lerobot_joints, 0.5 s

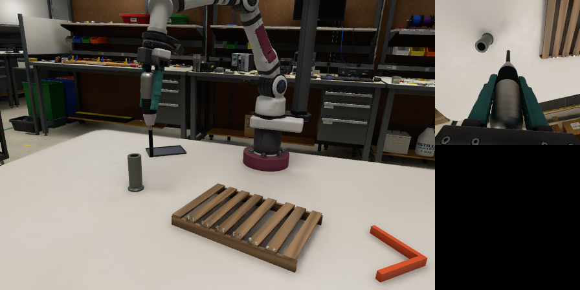R joints 34 25 79 -19 77 -31, 399 -263 271, 17 -7 -98, 43 90 1, 36. Camera 1126 136 428, -91 -27 -31, -29 96 3
{"j1.pos": 34.4, "j2.pos": 25.1, "j3.pos": 79.0, "j4.pos": -19.5, "j5.pos": 77.2, "j6.pos": -31.5, "grip.pos": 45}

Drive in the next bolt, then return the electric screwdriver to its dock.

{"j1.pos": 42.7, "j2.pos": 28.2, "j3.pos": 76.7, "j4.pos": -20.9, "j5.pos": 75.3, "j6.pos": -21.3, "grip.pos": 32}
